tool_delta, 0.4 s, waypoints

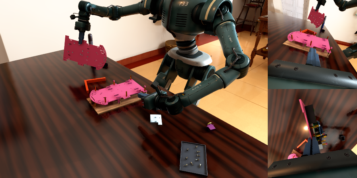R -330 414 1269, -21 97 -16, 24 20 95, 3. L 33 533 834, -60 26 76, 78 0 62, 0. Base. Camera 634, 0 51 86, 100 0 0

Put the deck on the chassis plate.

R469500489501497554497 L500500500500500500500 B500500500
